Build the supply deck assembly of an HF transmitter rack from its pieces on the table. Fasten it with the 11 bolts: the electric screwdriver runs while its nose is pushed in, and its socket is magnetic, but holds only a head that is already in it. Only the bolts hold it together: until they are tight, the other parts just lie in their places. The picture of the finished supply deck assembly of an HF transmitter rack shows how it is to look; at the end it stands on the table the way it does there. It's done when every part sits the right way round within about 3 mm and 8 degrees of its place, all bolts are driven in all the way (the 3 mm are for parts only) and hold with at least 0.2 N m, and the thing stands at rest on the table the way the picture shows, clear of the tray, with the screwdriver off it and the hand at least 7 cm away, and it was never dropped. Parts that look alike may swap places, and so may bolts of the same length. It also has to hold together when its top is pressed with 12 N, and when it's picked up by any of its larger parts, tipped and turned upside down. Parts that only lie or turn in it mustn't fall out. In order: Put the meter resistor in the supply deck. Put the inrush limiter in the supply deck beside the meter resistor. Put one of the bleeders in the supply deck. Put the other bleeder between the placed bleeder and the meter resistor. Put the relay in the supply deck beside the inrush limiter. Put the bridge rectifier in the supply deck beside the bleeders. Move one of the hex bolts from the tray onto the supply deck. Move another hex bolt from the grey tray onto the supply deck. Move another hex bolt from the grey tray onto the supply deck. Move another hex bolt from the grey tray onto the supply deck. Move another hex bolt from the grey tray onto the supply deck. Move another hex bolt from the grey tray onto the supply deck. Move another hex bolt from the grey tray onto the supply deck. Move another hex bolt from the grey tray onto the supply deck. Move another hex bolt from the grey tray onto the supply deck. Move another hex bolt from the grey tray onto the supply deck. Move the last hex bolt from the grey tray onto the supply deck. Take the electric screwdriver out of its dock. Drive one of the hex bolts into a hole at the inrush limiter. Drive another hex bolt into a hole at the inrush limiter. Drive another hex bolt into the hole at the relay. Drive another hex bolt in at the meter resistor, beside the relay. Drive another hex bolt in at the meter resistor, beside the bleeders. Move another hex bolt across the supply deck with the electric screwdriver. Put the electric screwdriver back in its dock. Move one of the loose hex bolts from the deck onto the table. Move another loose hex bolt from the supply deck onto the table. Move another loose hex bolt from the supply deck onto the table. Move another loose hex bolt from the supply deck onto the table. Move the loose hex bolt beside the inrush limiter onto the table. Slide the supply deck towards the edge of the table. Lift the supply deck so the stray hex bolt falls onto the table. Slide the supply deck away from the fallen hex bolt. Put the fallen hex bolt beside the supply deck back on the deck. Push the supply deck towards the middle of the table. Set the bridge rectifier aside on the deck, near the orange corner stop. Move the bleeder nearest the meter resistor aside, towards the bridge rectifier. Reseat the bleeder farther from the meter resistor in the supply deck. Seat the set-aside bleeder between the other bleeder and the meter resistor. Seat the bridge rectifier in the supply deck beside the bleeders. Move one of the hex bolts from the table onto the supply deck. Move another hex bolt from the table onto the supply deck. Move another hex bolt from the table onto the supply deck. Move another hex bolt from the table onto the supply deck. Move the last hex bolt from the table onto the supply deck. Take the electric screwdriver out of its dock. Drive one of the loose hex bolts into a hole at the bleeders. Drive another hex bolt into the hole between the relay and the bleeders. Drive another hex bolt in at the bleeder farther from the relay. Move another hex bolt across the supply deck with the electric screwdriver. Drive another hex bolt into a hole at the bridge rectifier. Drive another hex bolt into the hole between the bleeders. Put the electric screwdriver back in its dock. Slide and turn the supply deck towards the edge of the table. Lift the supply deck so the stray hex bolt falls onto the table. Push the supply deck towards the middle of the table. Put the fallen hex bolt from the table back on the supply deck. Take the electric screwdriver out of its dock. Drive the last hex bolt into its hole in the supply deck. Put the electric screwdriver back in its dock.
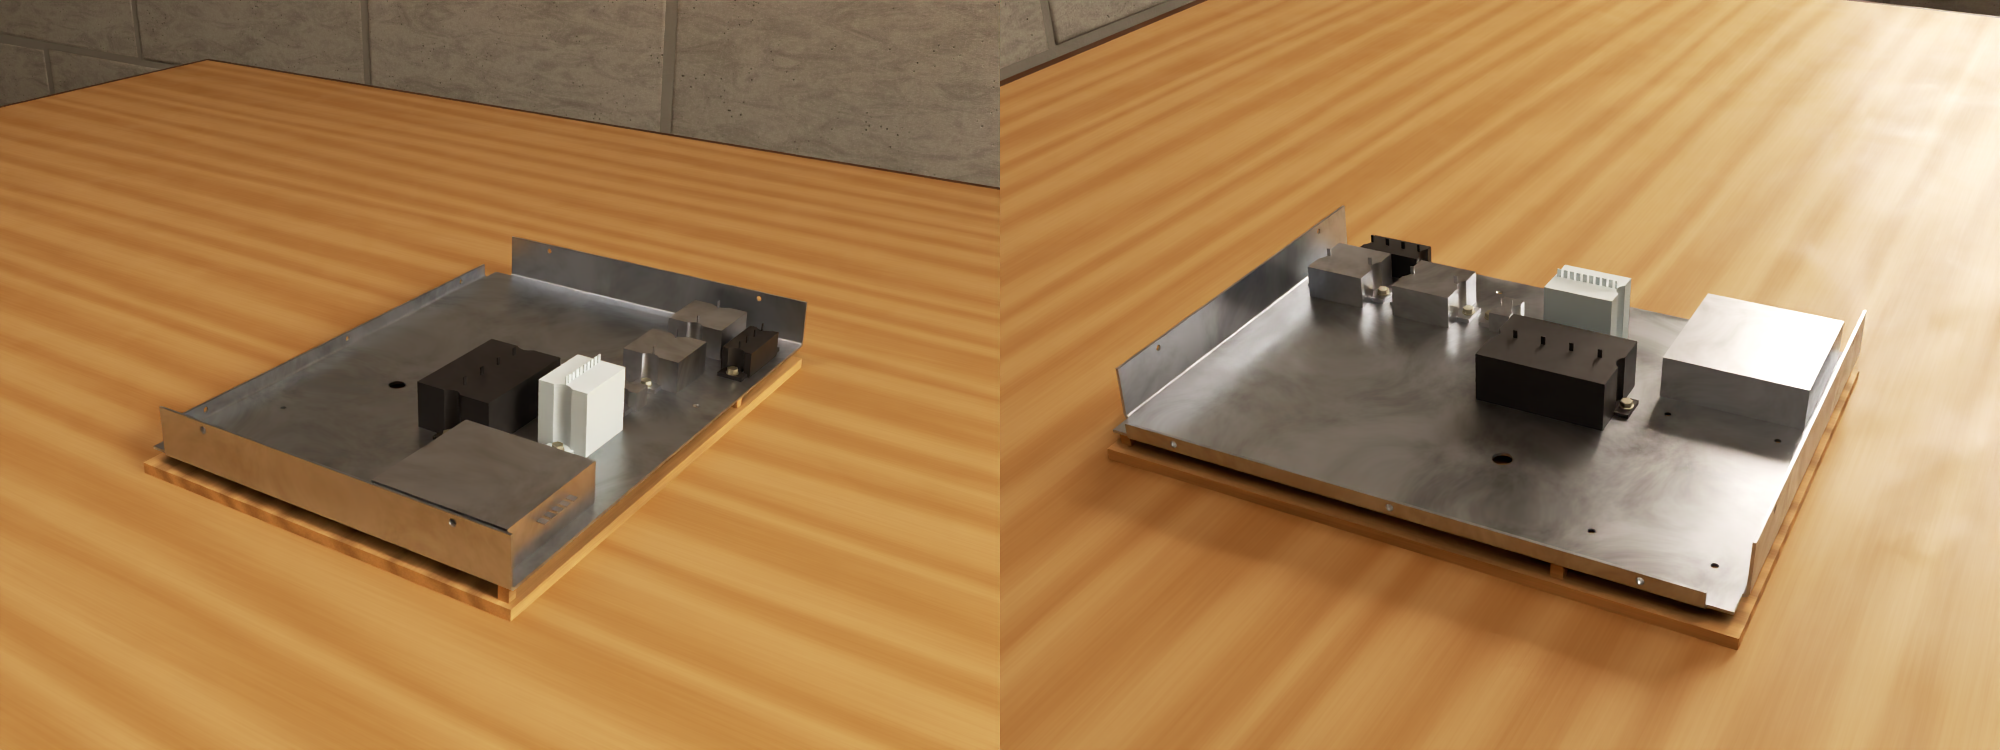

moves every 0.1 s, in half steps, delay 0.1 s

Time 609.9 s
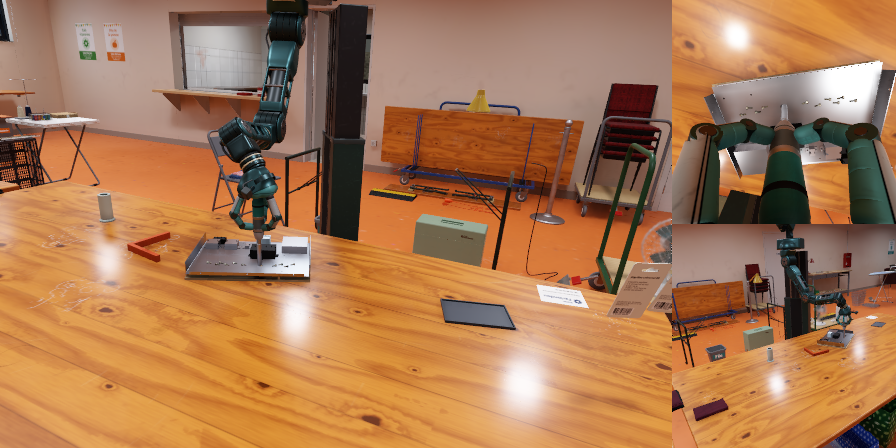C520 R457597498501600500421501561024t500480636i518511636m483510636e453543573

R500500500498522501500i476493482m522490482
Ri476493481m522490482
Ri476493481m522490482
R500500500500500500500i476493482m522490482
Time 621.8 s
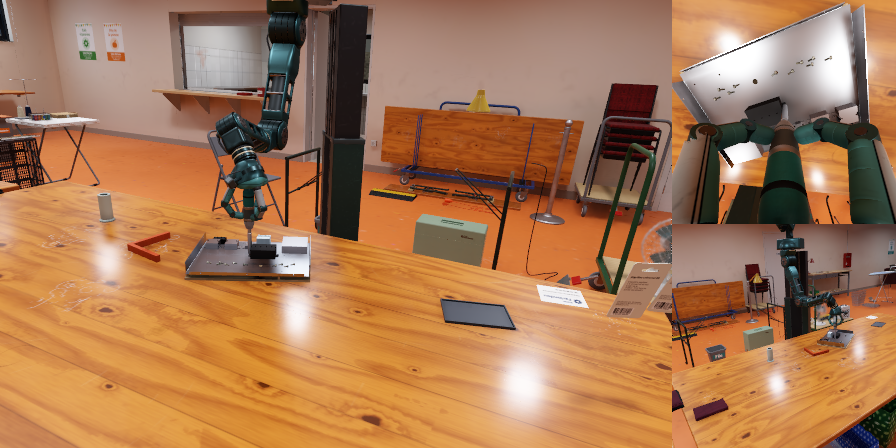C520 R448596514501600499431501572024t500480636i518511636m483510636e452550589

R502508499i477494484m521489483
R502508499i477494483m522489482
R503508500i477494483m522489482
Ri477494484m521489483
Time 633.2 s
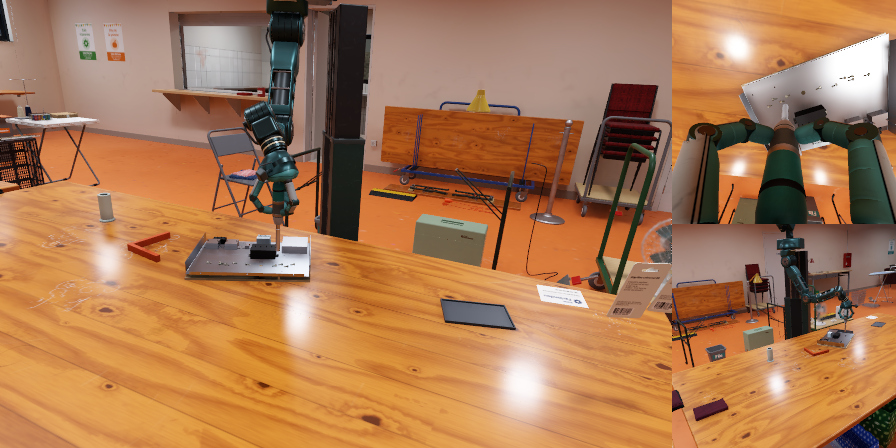C520 R469587500501600499431501572024t500479636i519511636m484509636e459545577

Ri478493485
Ri478493485
Ri478493485
Ri478493485
Ri478493485m520488482
Ri478493485
Ri478493485
Ri478493485
Ri478493485
Ri478493485
Ri478493485
Ri478493485
Ri478493485
Ri478493485
Ri478493485
Ri478493485
Ri478492485
Ri478492485m520488483
Ri478492485
Ri478492485
Ri478492485
Ri478492485
Ri478492485
Ri478492485
Ri478492485
Rt500513490i478492484m519488483
Ri478492484
Ri478492484m519488483
Ri478492484m519488483
Ri478492484m519488483
Ri478492484m519488483
Ri479492484m519488483
Ri479492484m519488483
Ri479492484m519488483
Ri479492484m519488483
Rt500514490i479492484m519488483
Ri479492484
Ri479492484
Ri479492484
Ri479492485m519488484
Ri479492485m519488484
Ri479492485m519488484
Ri479492485m519488484
Ri479492485m519488484
Ri479491485m519488484
Ri479491485m519488484
Ri479491485m519488484
Ri479491485m519488484
Ri479491485m519488484
Ri479491485m518488484
Ri479491485m518488484
Ri479491484m518488484
Ri479491484m518488484
Ri479491484m518488484
Ri479491484m518488484
Ri479491484m518488484
Ri479491484m518488484
Ri479491484m518488484
Ri479491484m518488484
R496498501i479491484m518488484
R487498500i479491484m518488484
R470500501i479491484m518488484
R450500502i479491484m518488484
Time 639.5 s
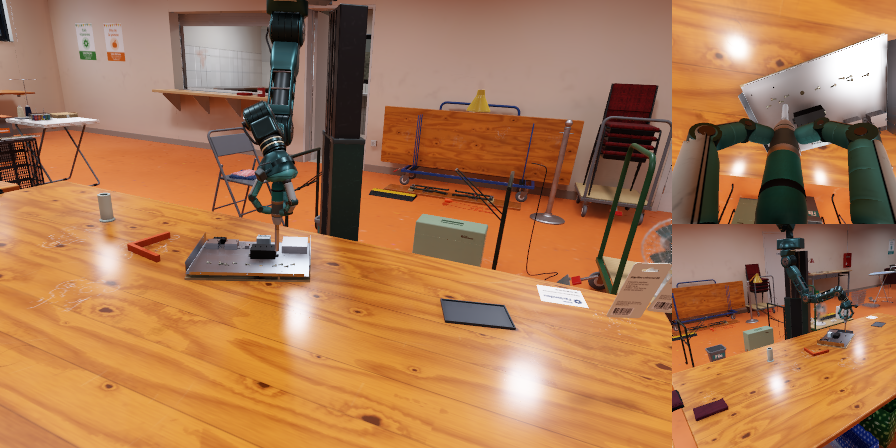C520 R468587500501600499431501572024t500479636i519511636m484509636e458545577

R437500503i479491484m518488484
R432498502i479491484m518488484
R442498502i479491485m518488485
R457498502i479491485m518488485
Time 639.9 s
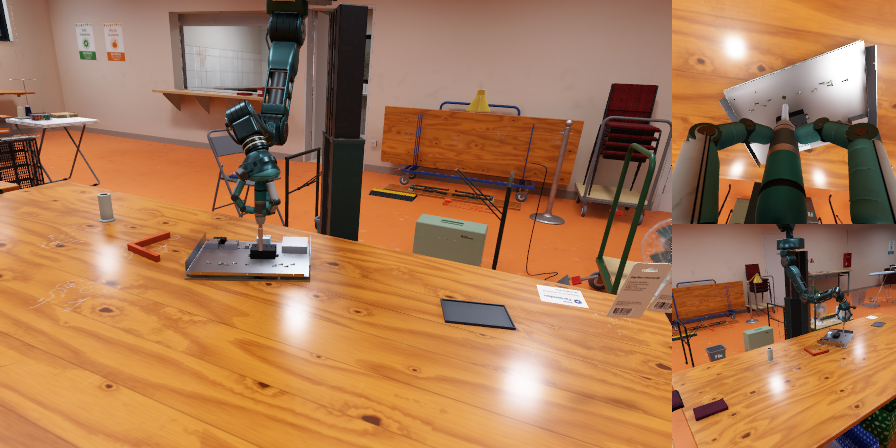C520 R456587500501600499431501572024t500479636i519511636m484509636e453545577

R477498501t500514489i479491484m518488484
R490498500i479491484m518488484
Ri479491485m518488485
R500498500i479490484m518488485
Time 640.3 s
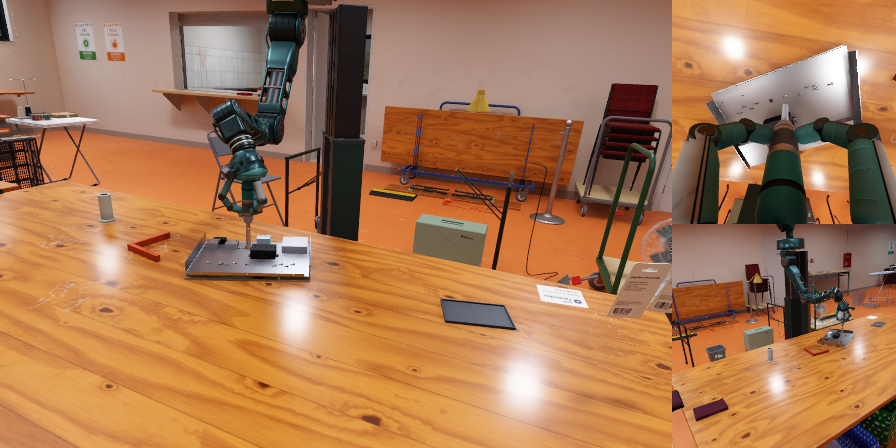C520 R450587500501600499431501572024t500479636i519511636m484509636e451544576

Ri479490484m518488485
Ri479490484m518488485
Ri479490484m517488485
Ri479490484m517488485
Ri479490484m517488485
Ri479490484m517488485
Ri479490484m517488485
Ri479490484m517488485
R499502498i479490484m517488485
R499510496i479490484m517488485
R496518493i479490484m517488485
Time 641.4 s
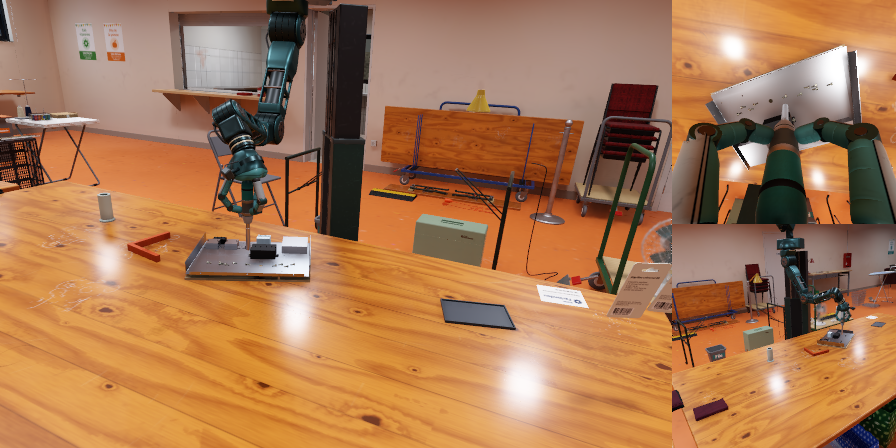C520 R450587500501600500431501572024t500479636i519511636m484509636e451544576

R495524491i479490484m517488485
R495526491i479490484m517488485
R496526493i479490484m517488485
R497520497i479490484m517488485
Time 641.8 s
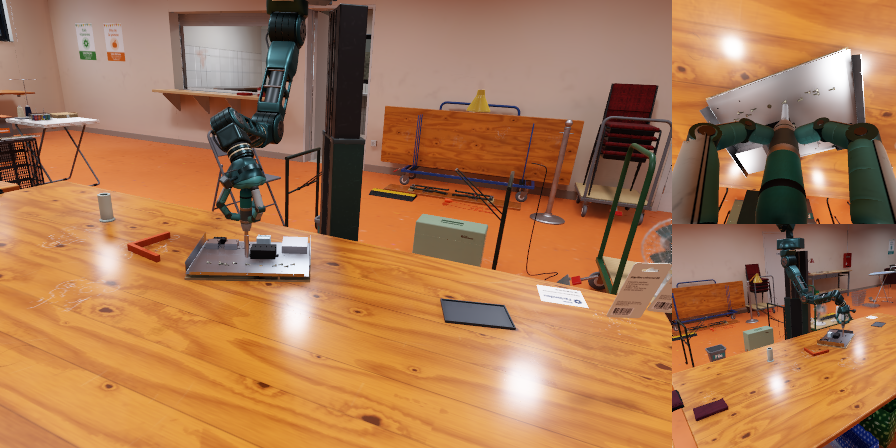C520 R449592498501600500431501572024t500479636i519511636m484509636e450543575

R499514498i479490484m517488485
R498508501i479490484m517488485
R501504502i479490484m517488485
R501502502i479490484m517488485
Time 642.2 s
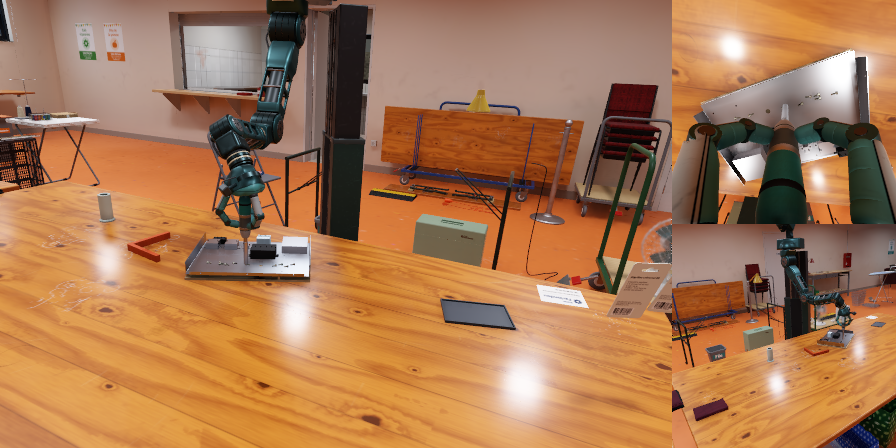C520 R449596498501600500431501572024t500479636i519511636m484509636e450543575

Ri479490484m517488485
Ri479490484m517488485
Ri479489484m517488486
Ri479489484m517488486
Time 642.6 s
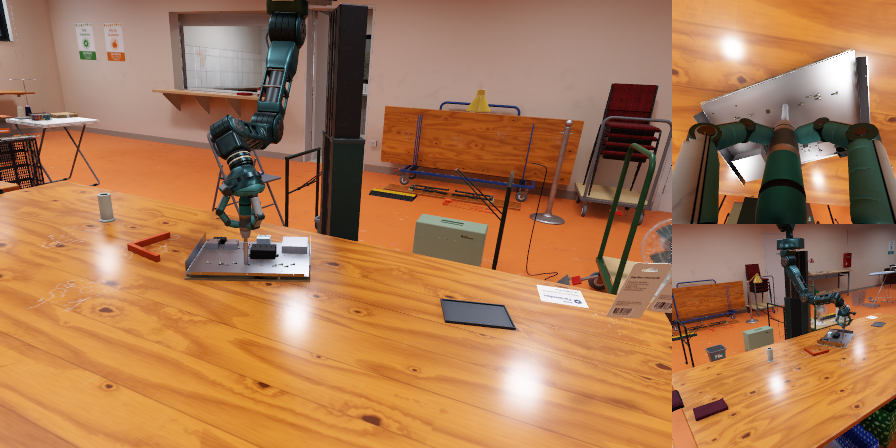C520 R449596498501600499431501572024t500479636i519511636m484509636e450543575

Ri479489484m517488486
R501502502500502500500i479489484m517488486
R504500502500508500500i479489484m517488486
R511500501499516498500i479489484m517488486
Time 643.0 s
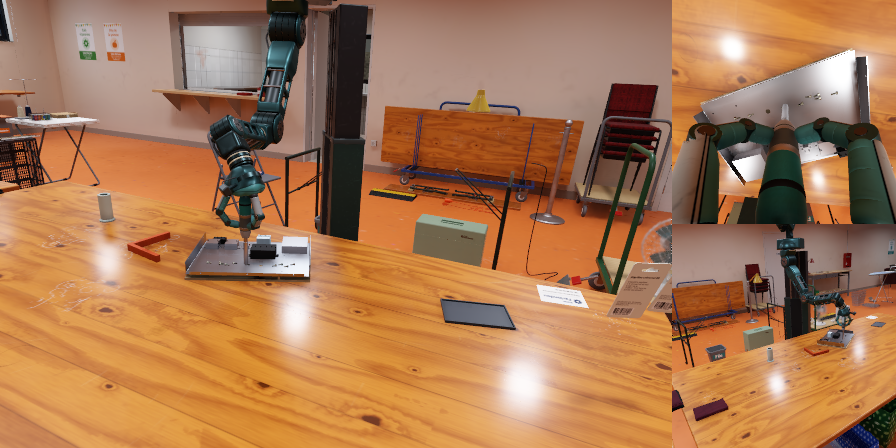C520 R449596498501600499431501572024t500479636i519511636m484509636e450543575

R518500500499522498500t500515489i479489484m517488486
R523500502499526498500i479489484m517488486
R520500502500520500500i480489484m516488486
R513500500500512500500i480489484m516488486
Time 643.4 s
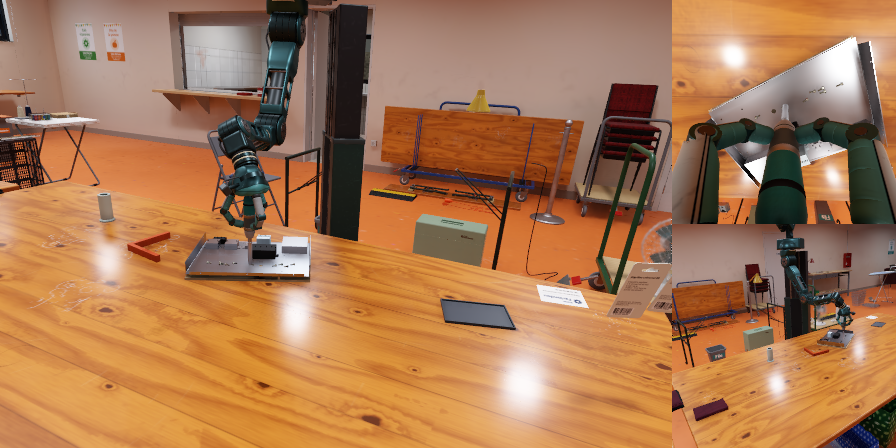C520 R452596498502600498443502582024t500479636i519511636m484509636e453545578

Ri480489484m516488486
Ri480489484m516487486
Ri480489484m516487486
Ri480489484m516487486
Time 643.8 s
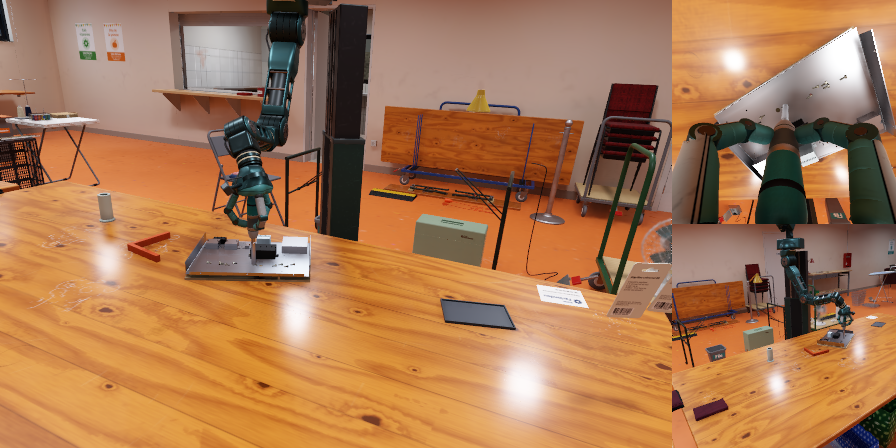C520 R454596498501600498447502585024t500479636i519511636m484509636e454546579

Ri480489484m516487486
Ri480489484m516487486
Ri480489484m516487486
R501498502i480489484m516487486
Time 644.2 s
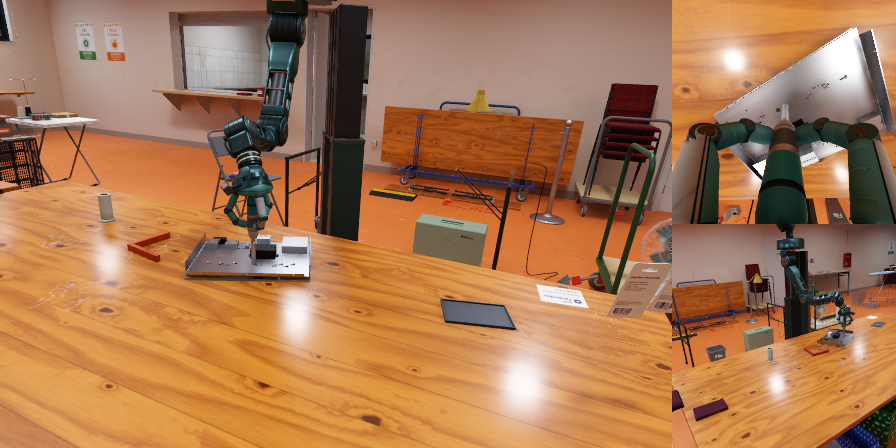C520 R454596498501600498447502585024t500479636i519511636m484509636e454546579

Rm516487486
R501496502m516487486
Rm516487486
Rm516487486
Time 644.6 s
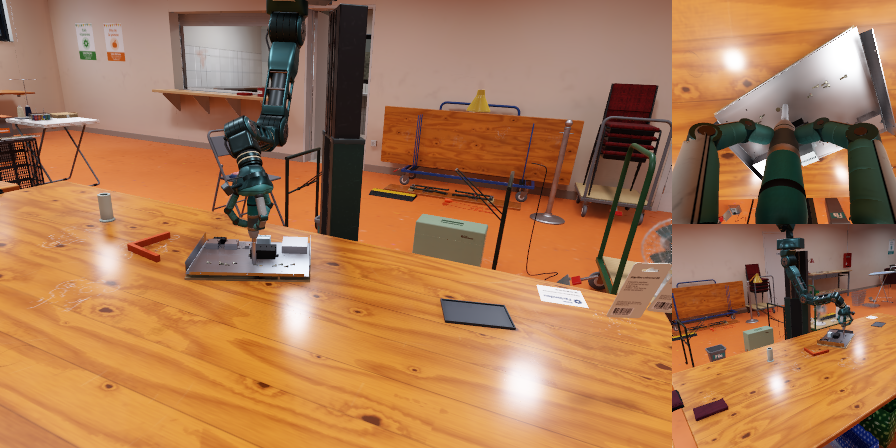C520 R454596498501600499447502585024t500479636i519511636m484509636e454546579

Rm516487486
Rm516487486
Rm516487486
Rm516487486
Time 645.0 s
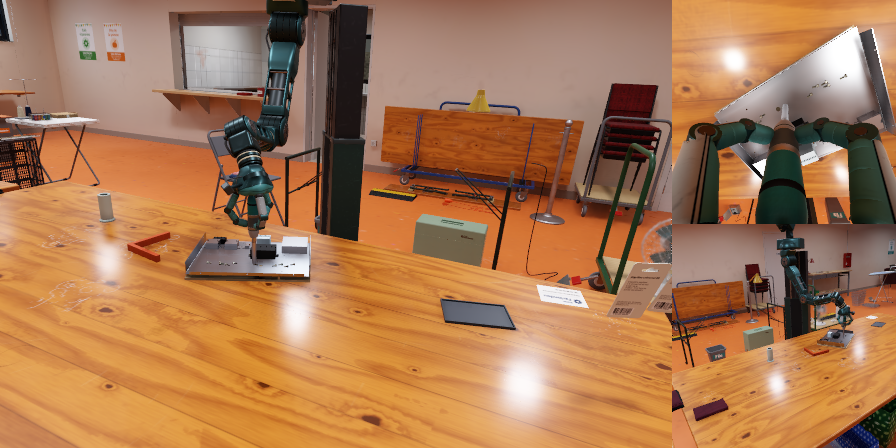C520 R454596498502600499447502585024t500479636i519511636m484509636e454546579

Rm516487486
Rm516487486
Ri480488484m516487486
Rm516487486
Rm516487486
Rm516487486
Rm516487486
Ri480488484m516487486
R503498500i480488484m516487486
R506500501500500503500i480488484m516487486
R511500501499500506500i480488484m516487486
R513500503501500507500i480488484m516487486
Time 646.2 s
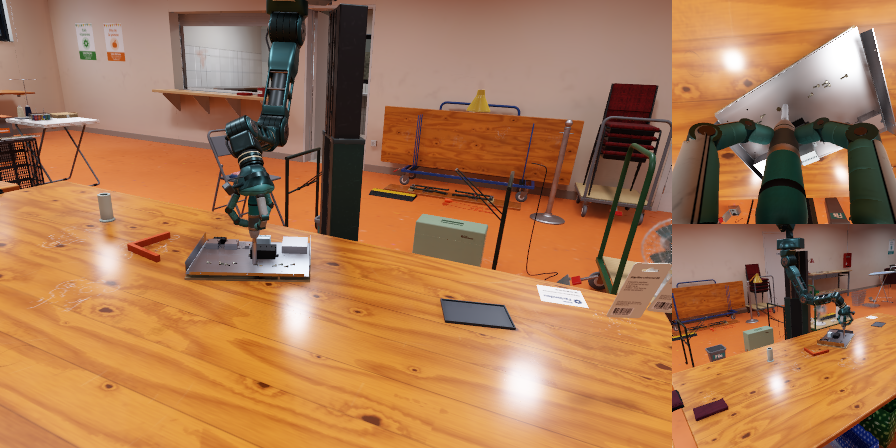C520 R455596498500600498447501585024t500479636i519511636m484509636e454546579

R511500501499500508500i480488484m516487486
R513500500499500508500i480488484m516487486
R514500501499500508500i480488484m516487486
R516500500499500511500i480488484m516487486
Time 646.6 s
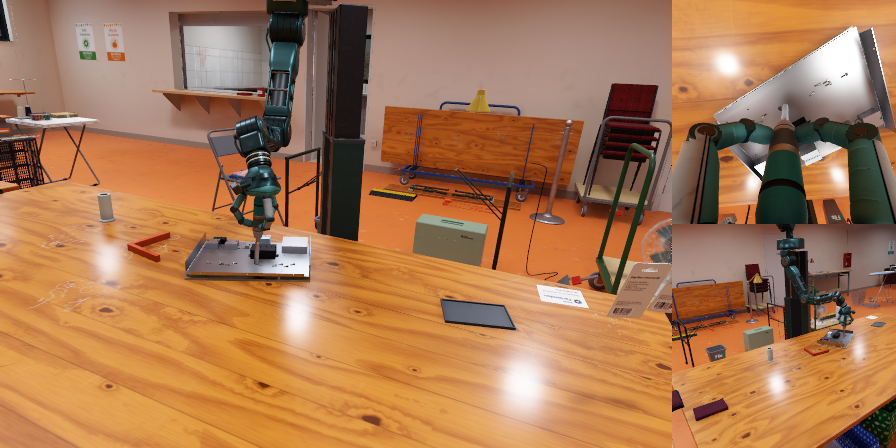C520 R457596498494600498447498585024t500479636i519511636m484509636e457546579

R516500500499500511500i480488484m516487486
R515500503500500510500i480487484m516487486
R513500503500500510500i480487484m516487486
R514500501499500511500t500515488i481487484m516487486
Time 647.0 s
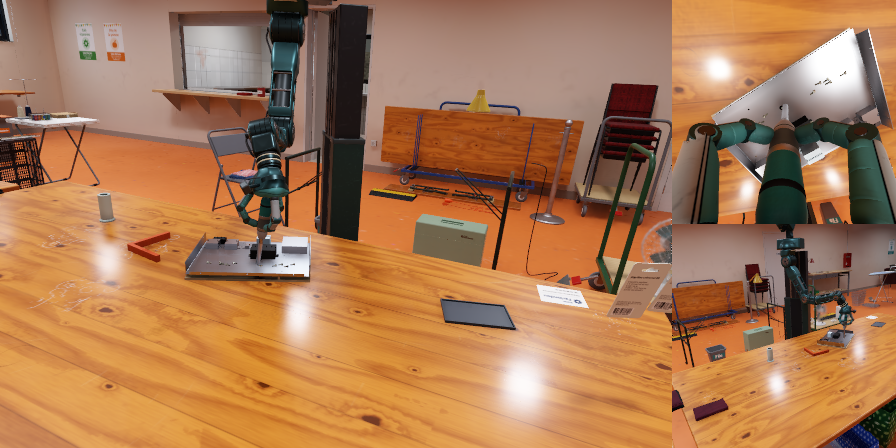C520 R460596499486599498447494585024t500479636i519511636m484509636e459547580

R513500500498500510500i481487484m516487486
R513502500499500508500i481487484m515487486
R511502501499500508500i481487484m515487486
R510500502501500507500i481487484m515487486
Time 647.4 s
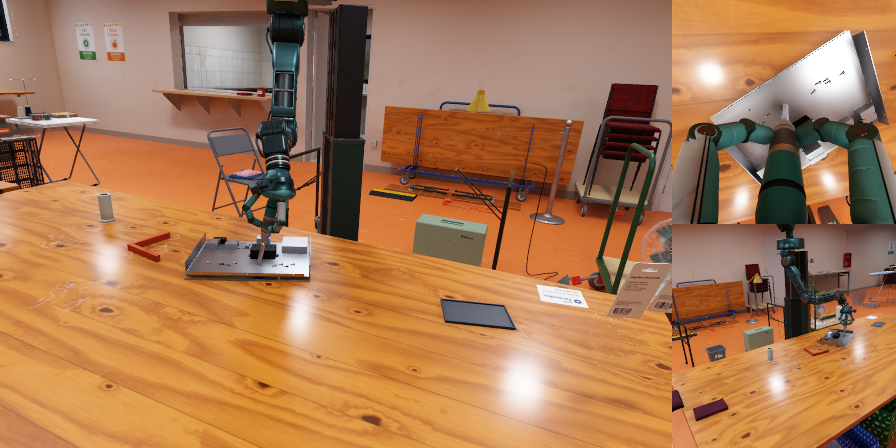C520 R463597498479598498448491585024t500479636i519511636m484509636e462547580

R507498502499500506500i481487484m515487486
R504498502i481487484m515487486
Ri481487484m515487486
R500498500i481487484m515487486
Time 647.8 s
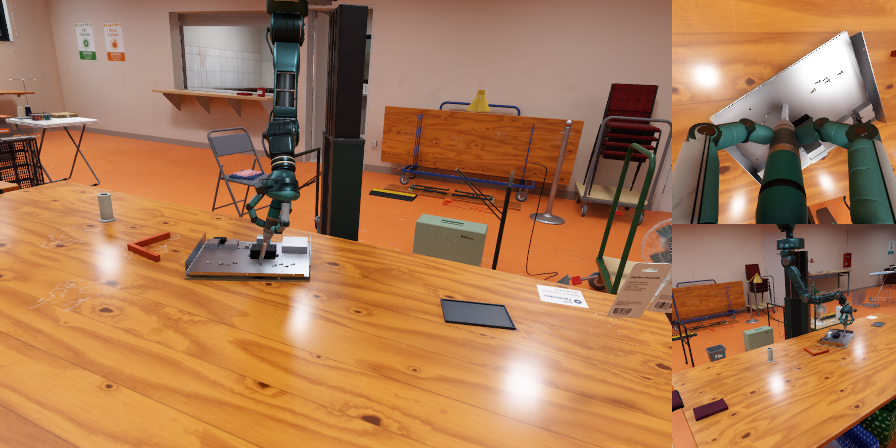C520 R464597499476597497448489585024t500479636i519511636m484509636e463547580

Ri481487484m515487486
R503496500i481487484m515487486
R504496502i481487484m515487486
R507496502i481487484m515487486
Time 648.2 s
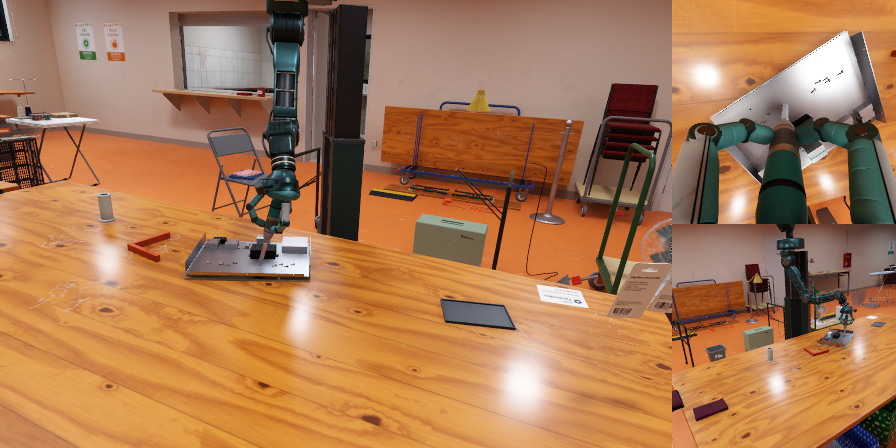C520 R464597499476597497448490585024t500479636i519511636m484509636e464547580

R508496504i481487484m515487486
R510498502i481487484m515487486
R511500501i481487484m515487486
R510504500i481487484m515487486
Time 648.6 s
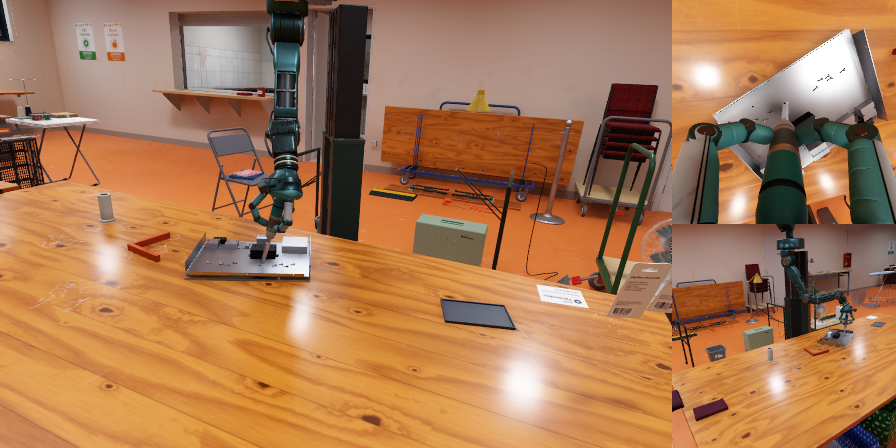C520 R466597499476597497448490585024t500479636i519511636m484509636e464547581

R507504499i481487484m515487486
R504504499i481487484m515487486
R503504500i481487484m515487486
Ri481487484m515487486
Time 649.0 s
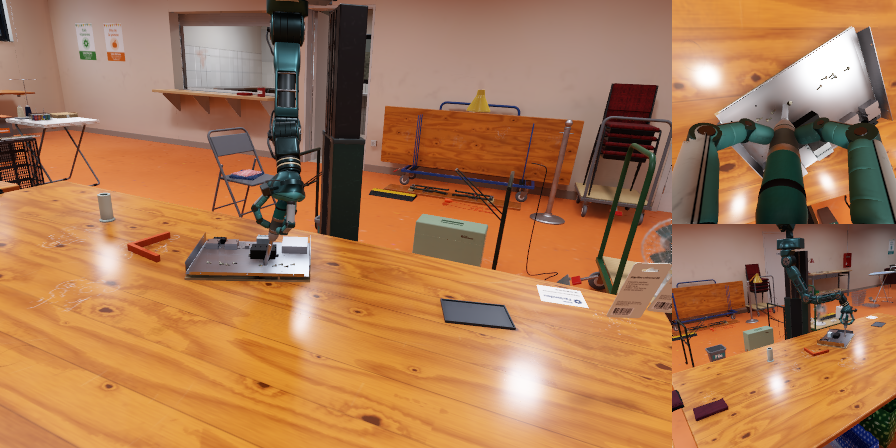C520 R467598499476597497448489585024t500479636i519511636m484509636e465547580

Ri481487484m515487487
Ri481487484m515487487
R500502500i481487484m515487487
Ri481486485m515487487
